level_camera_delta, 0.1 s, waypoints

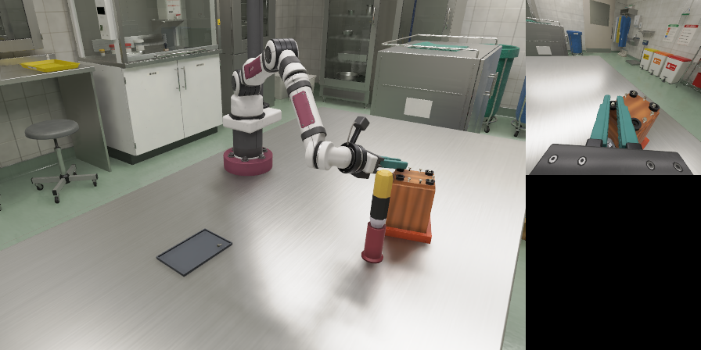R 331 365 835, 87 27 42, 44 -2 -90, 11. Camera 530, 0 43 90, 100 0 0

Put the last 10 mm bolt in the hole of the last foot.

R498496500501500501500
